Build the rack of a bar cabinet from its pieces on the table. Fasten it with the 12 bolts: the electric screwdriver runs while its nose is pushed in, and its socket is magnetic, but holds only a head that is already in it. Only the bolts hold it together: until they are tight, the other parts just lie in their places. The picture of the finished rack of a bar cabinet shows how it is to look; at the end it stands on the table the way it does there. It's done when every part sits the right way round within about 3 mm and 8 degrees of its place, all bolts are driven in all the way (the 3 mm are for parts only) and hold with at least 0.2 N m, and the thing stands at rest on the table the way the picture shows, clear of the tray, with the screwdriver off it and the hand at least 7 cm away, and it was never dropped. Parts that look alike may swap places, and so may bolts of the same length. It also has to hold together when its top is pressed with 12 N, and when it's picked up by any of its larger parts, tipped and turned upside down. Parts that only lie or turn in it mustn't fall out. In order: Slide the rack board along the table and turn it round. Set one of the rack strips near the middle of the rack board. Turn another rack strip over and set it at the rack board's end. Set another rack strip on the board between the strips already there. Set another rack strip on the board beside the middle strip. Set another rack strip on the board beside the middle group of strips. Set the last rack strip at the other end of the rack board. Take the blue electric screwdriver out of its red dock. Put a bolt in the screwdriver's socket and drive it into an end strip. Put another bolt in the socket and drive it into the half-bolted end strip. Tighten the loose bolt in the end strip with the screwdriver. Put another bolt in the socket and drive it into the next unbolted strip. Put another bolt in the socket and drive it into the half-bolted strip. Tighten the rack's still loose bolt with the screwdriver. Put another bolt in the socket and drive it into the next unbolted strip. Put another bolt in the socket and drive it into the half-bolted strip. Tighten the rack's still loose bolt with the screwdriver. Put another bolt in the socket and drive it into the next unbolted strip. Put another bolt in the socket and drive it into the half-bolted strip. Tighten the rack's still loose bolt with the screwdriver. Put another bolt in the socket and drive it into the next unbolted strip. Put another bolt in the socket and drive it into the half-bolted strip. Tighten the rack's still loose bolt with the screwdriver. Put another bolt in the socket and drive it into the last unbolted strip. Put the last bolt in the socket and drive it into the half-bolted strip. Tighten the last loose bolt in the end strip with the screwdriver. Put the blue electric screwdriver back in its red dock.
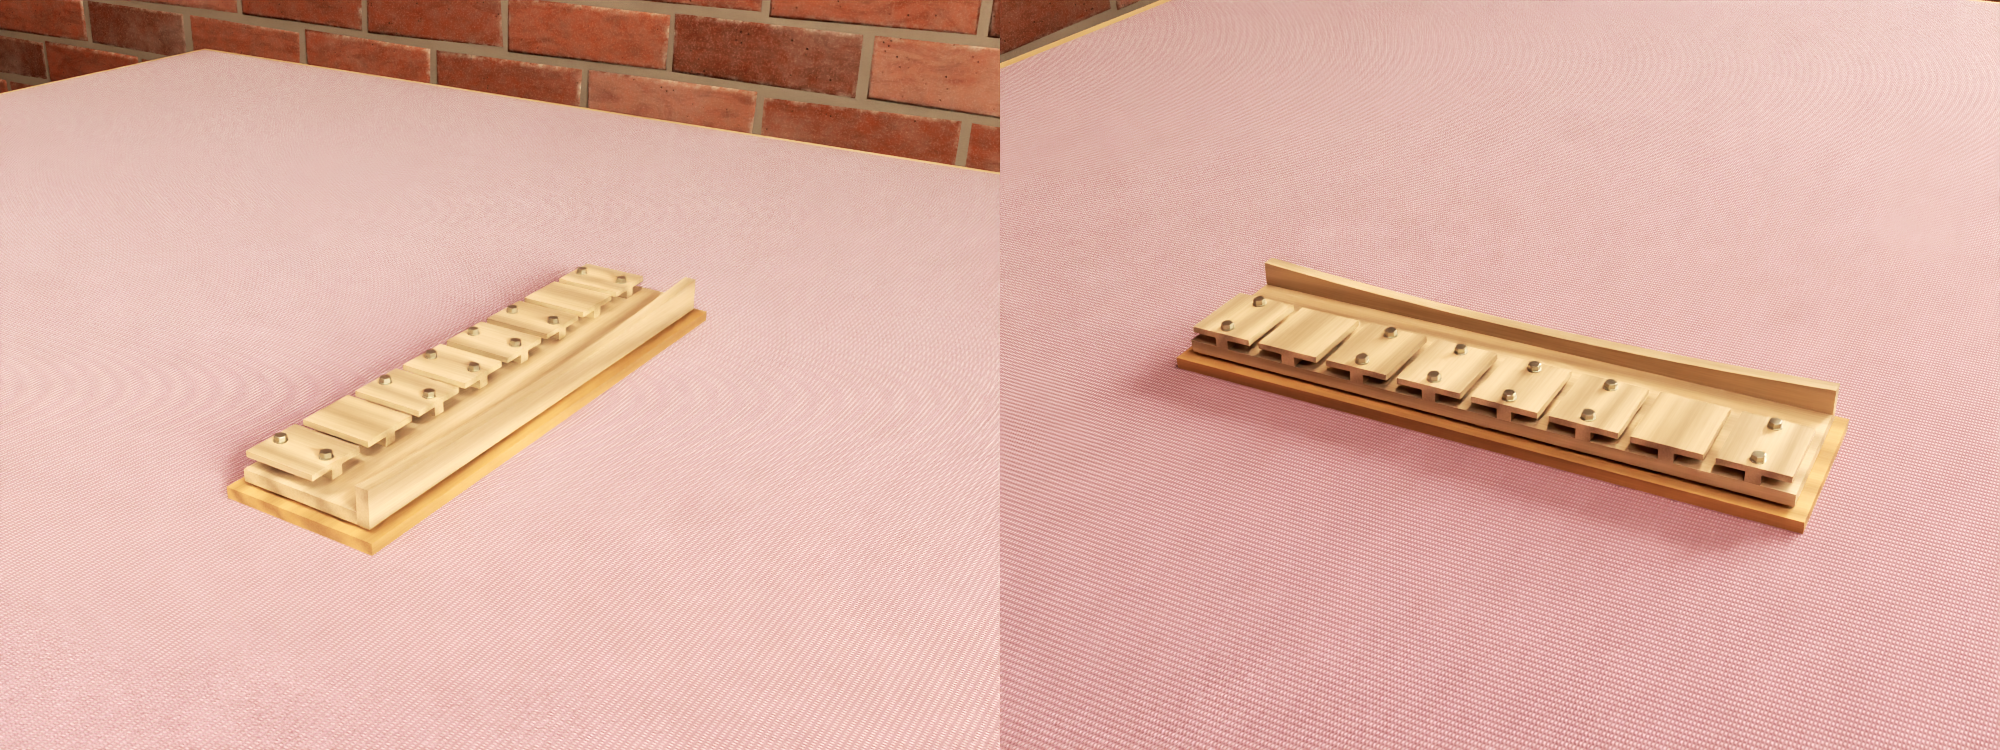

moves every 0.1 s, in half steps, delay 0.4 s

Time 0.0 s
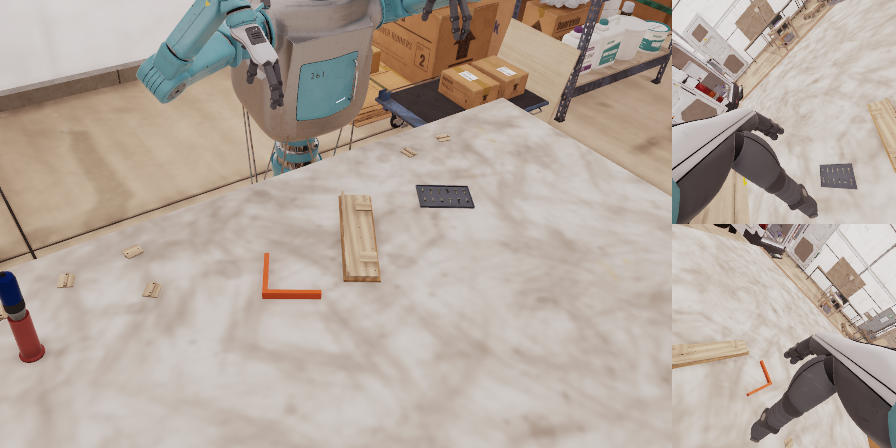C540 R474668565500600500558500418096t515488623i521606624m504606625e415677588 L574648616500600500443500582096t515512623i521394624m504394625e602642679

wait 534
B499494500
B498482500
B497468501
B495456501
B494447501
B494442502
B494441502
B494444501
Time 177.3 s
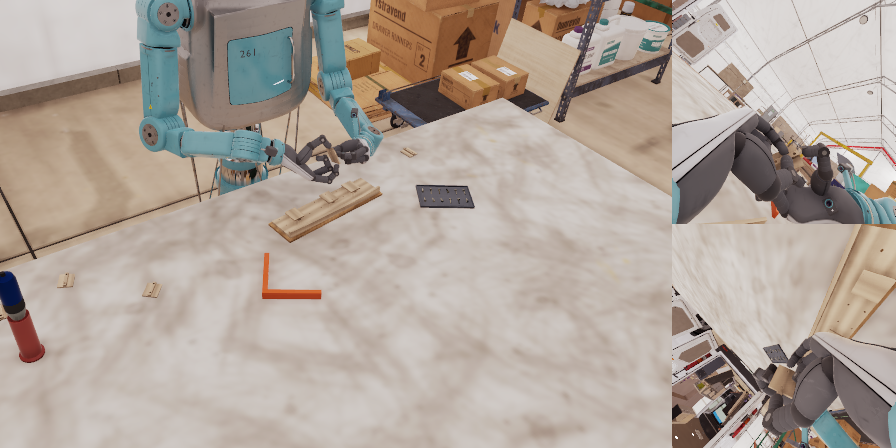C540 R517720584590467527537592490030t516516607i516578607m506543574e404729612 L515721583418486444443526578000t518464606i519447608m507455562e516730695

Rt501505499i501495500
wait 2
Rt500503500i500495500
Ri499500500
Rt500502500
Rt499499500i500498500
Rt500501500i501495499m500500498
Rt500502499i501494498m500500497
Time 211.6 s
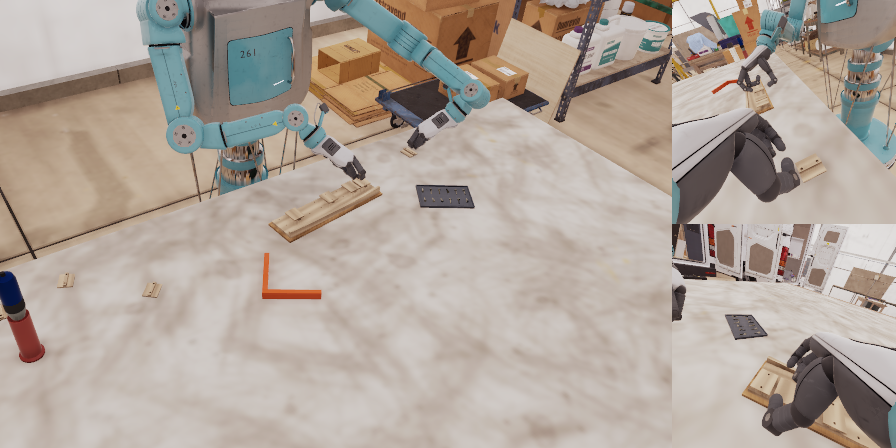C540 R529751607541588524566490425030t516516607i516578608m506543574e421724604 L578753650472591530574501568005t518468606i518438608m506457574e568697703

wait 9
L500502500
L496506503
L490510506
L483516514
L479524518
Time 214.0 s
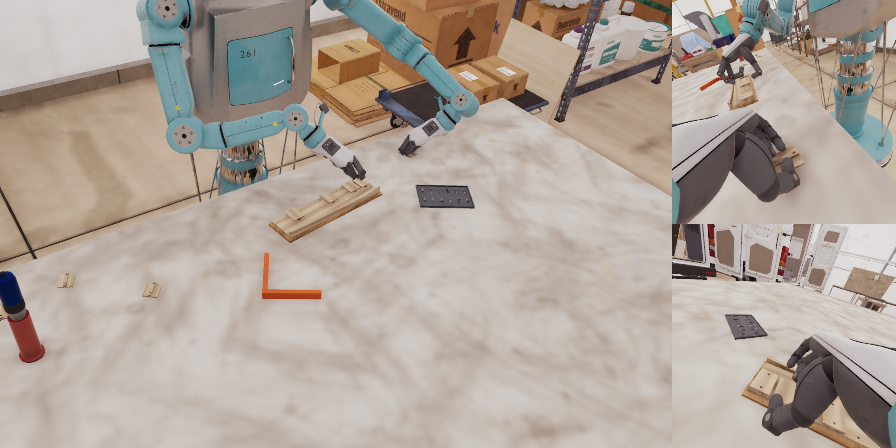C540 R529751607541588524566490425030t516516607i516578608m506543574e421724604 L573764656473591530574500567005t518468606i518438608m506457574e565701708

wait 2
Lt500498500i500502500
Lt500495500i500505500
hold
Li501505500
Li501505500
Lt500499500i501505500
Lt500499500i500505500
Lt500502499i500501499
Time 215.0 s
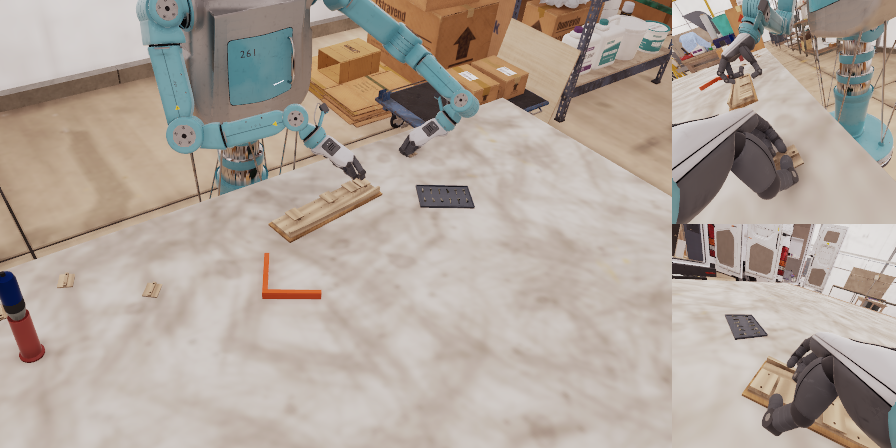C540 R529751607541588524566490425030t516516607i516578608m506543574e421724604 L573764656473591530574500567000t518464606i518442608m506457574e565701708

Lt500499498i500502498m500500498
Lt501496497i501504496m501500497
Lt501496498
Li501505498m500500497
Lm500500497
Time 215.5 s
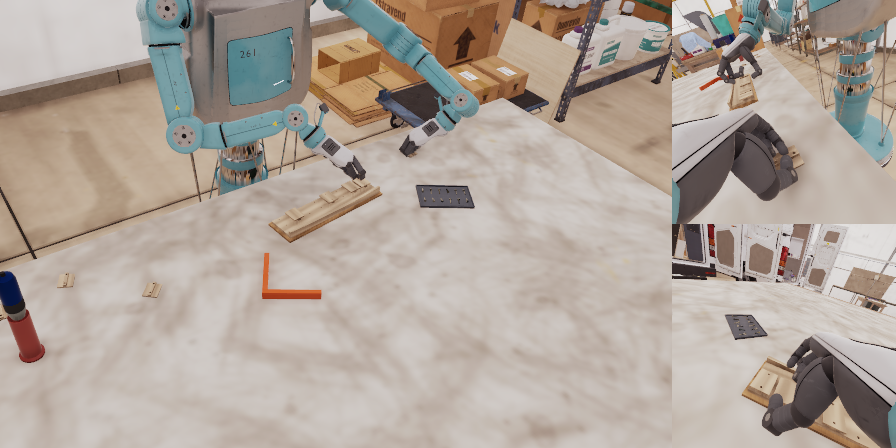C540 R529751607541588524566490425030t516516607i516578608m506543574e421724604 L573764656473591530574500567000t517464606i519446608m506457574e565701708

Lm500500497
Lt501495498m500500497
Lm500500497
Lm500500497
Lm500500497
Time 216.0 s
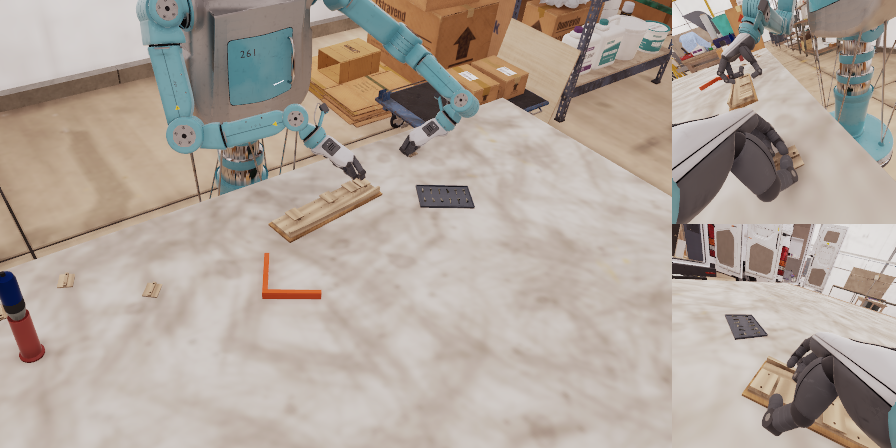C540 R529751607541588524566490425030t516516607i516578608m506543574e421724604 L573764656473591530574500567000t518464606i519447608m506457570e565701708

Lm500500497
Lm500499498
hold
Lm500499499
Lm500499499
hold
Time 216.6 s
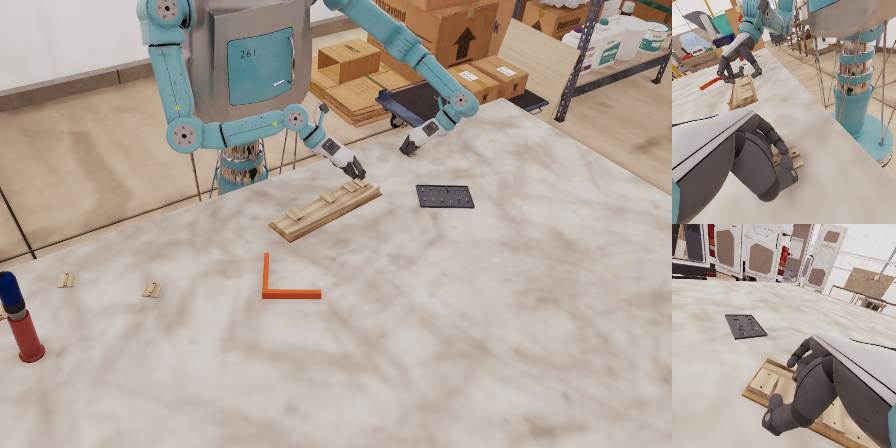C540 R529751607541588524566490425030t516516607i516578608m506543574e421724604 L573764656473591530574500567000t518464606i519447608m507457564e565701708

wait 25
R498500499501500498500 Lt500495498
R497496496505502498500 L500496500
R494492494513506498500 L501488498
R491484491524512497500 L499478497
R489476487534516496500 L496470495
R486470483541522495500 L488466484500496504500
R483466481547524494500e485502498 L480462470500490509500
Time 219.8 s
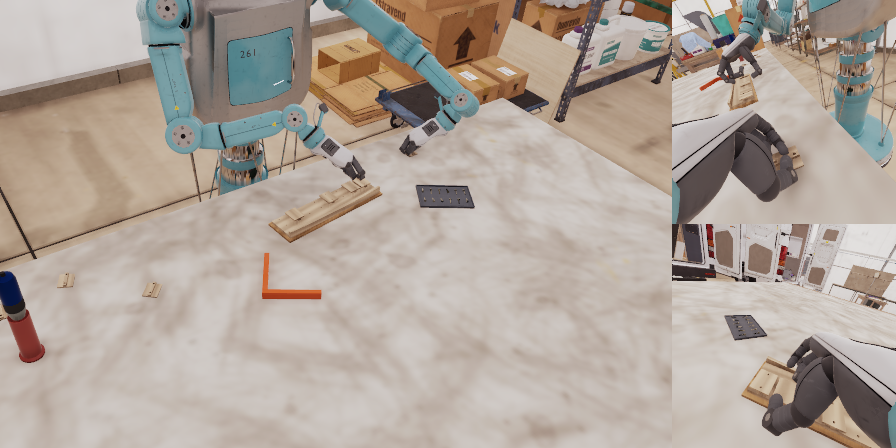C540 R529751607542587526565491424030t516516607i516578608m506543574e421724604 L573763656473591530574500567000t517464606i519447608m507455563e565701708

R482464483550526493500e481496485 L470460456499484513500
R481464480551526494500e480492478 L460460444500478516500
R480466478552526492500 L454462434498474520500
R478470478550524491500 L453466428496470523500
R474474477550524491500 L455466429495468525500
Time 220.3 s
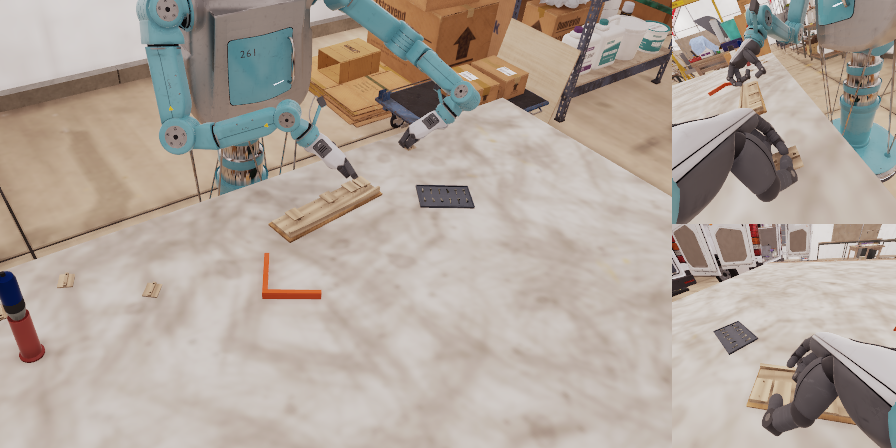C540 R526743604552572546550518415030t516516607i516578608m506543574e418724604 L570754651468590528571503570000t517464606i519447608m507455563e566699709

R472480473550524491500 L454464431495466529500
R468482471551524490500 L453464433493464533500
R465486472551524490500 L452464434491462536500
R462488470550526489500 L451466436491460541500e469532510
R462490470550524489500 L453466437491460545500
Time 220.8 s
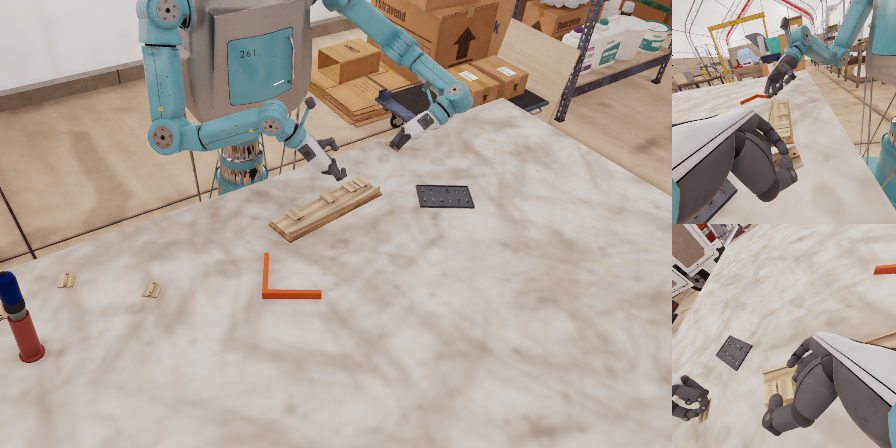C540 R520733598568542559533554423030t516516607i516578608m506543574e412725603 L557744633445582515549517586000t517464606i519447608m507455563e564703706

R462490470550524489500e465506517 L451468436488460551500t501496498
R463488468551524487500 L447470434488460555500
R460488469549524486500 L448472437488460559500
R461488471547522485500 L448472437487462561500
R469488478544520486500 L448474437488466559500
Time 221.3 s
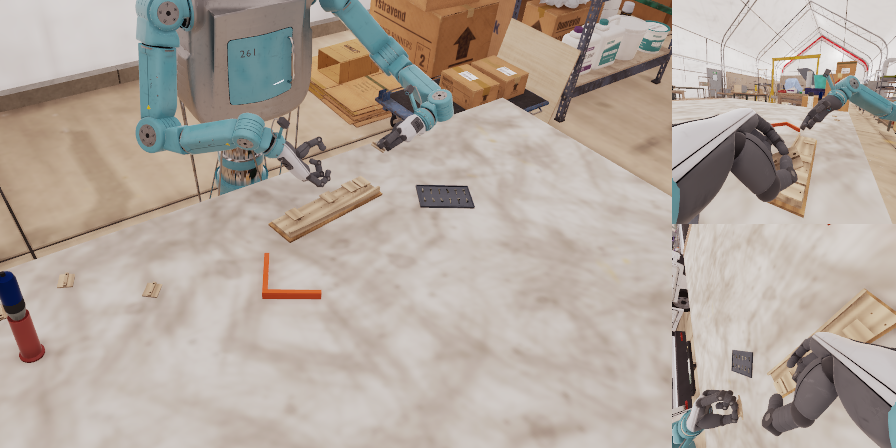C540 R511729590584507554525582449030t516516607i516578608m506543574e403727608 L543733614418556485507534594000t517464606i519447608m507455563e556711706

R479490484537516486500 L449476440490470556500
R494492494526512489500 L446482445491478545500
R507494504517508494500 L445488451494486531500
R518498512 L452494459496492516500
R524500515 L460498469499496506500e472504480
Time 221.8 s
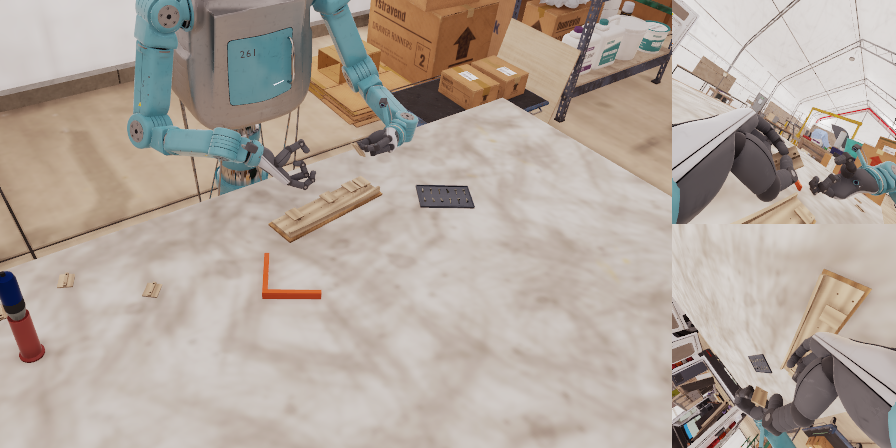C540 R502724582592477532529594483030t516516607i516578608m506543574e396729615 L529724595412505453457533584000t517464606i519447608m507455563e536725704

R520500513 L468500480
R511500509 L479500488
R504502505 L490500494
hold
R502500501
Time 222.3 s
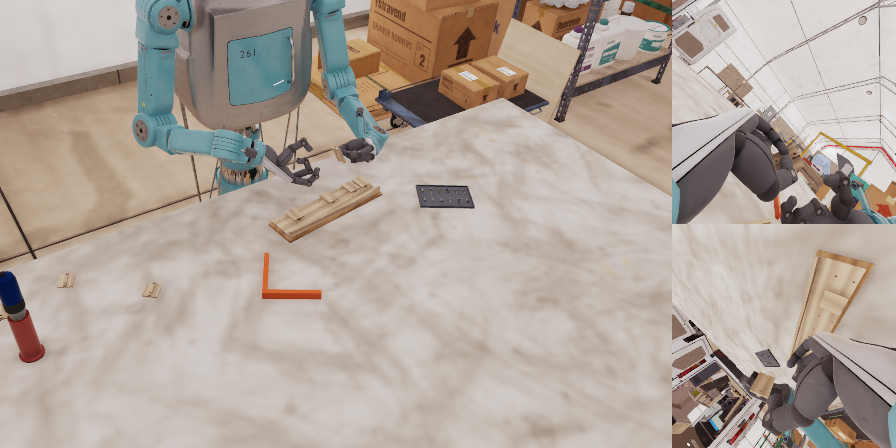C540 R505723583592470525533594491030t516516607i516578608m506543574e398730619 L517721584418486445443526578000t517464606i519447608m507455563e519730696

hold
hold
hold
hold
hold
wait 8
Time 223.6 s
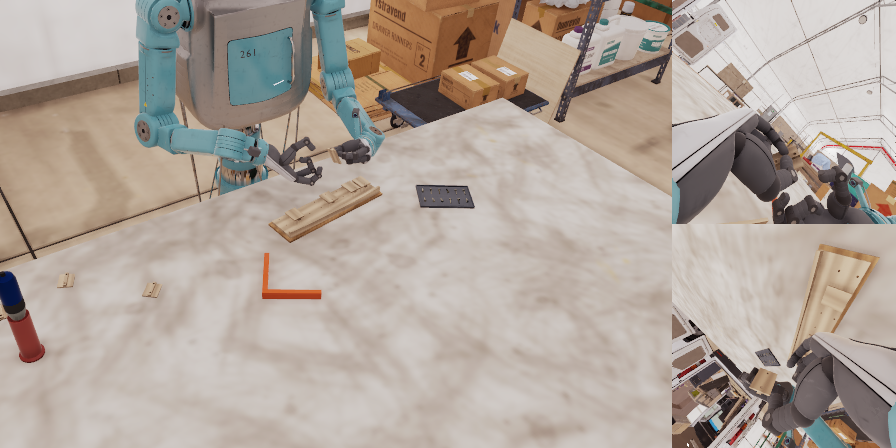C540 R507723584592471525532594491030t516516607i516578608m506543574e399730620 L515721583418486445443526578000t517464606i519447608m507455563e518730695

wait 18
Lt501495498
hold
hold
hold
hold
hold
hold
hold
hold
hold
hold
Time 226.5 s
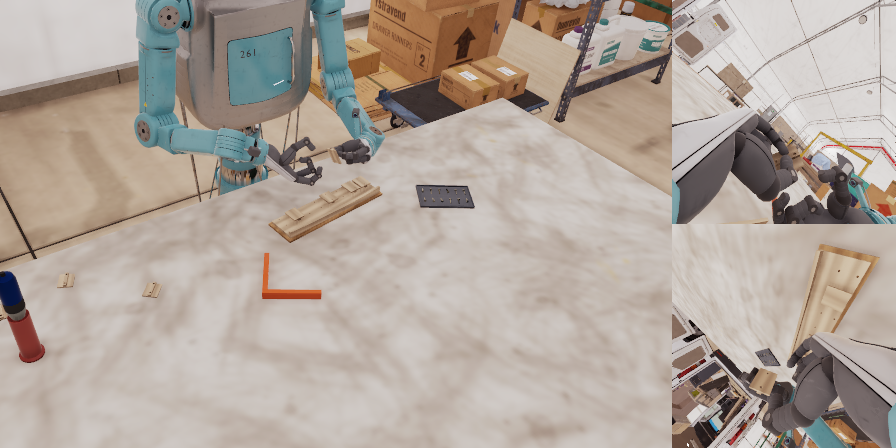C540 R507723584592471525532594491030t516516607i516578608m506543574e399730620 L515721583418486445443526578000t517464606i519447608m507455563e518730695

R504500500
R512498500499500497500
R521496496496500495500e510498487
R529494493494500494500e509494475
R533494493495500493500
R534494496497500494500e517496477
R530494500497500496500e510494478
R521496503497500498500e505494482
R513496505
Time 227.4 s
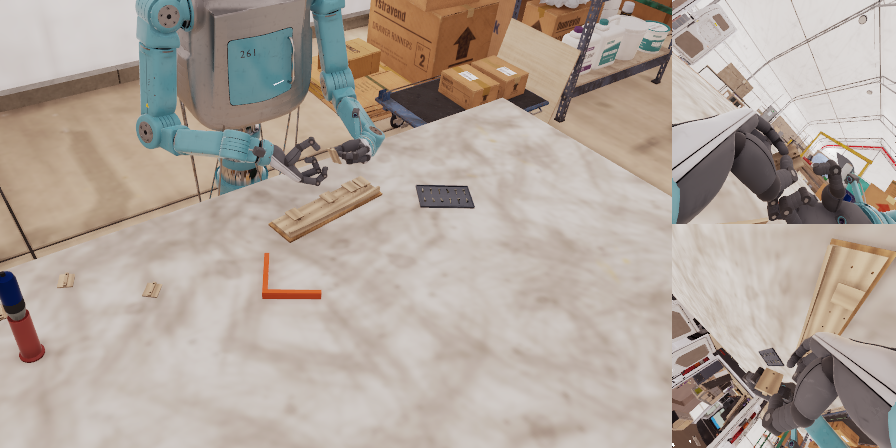C540 R511722583591469526535593489030t516516607i516578608m506543574e401730617 L515721583418486445443526578000t517464606i519447608m507455563e518730695

R507498504
hold
hold
hold
hold
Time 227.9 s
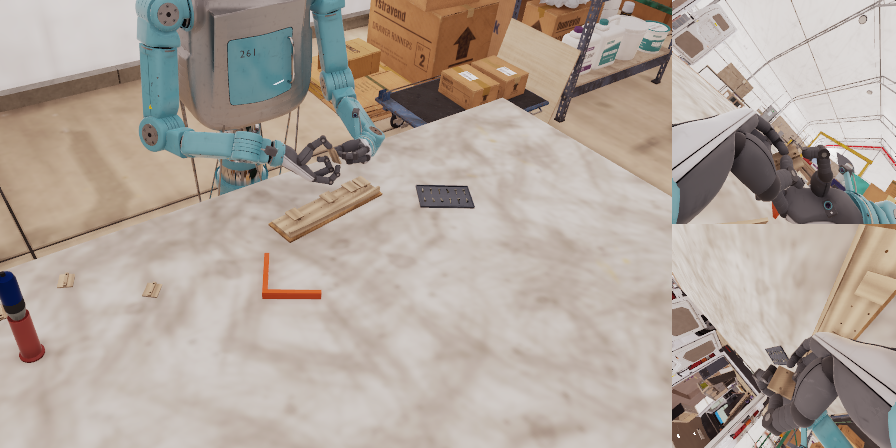C540 R517721584590466527539591486030t516516607i516578608m506543574e404729613 L515721583418486445443526578000t517464606i519447608m507455563e518730695

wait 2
Rt500502500i500498500
Rt500505500i500495500
hold
Rt501505500i501495500
Ri501495500
Rt500499499i500499499
Rt499500499i500497498m500500499
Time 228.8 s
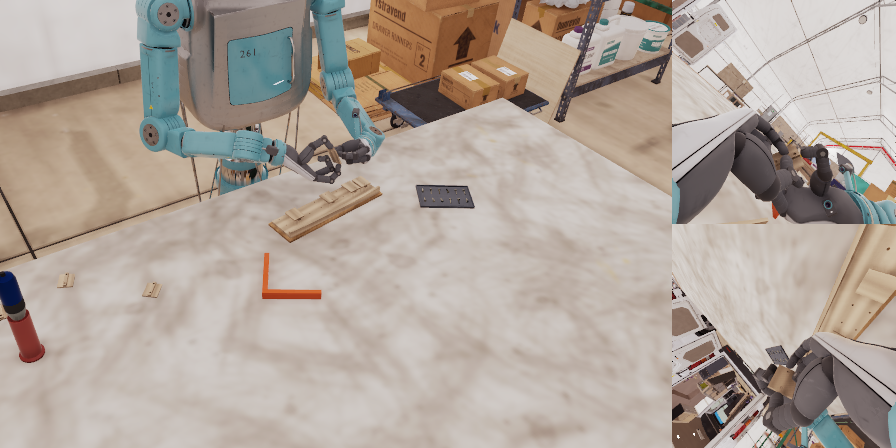C540 R518721584590466527539591486026t516519607i516575608m506543574e404729613 L515721583418486445443526578000t517464606i519447608m507455563e518730695

Rt500503499i501495498m500500497
Rt500504499i501496499
Rt501505499i501495499m500500497 L500500500
Rm500500497
Ri500495499m500500497
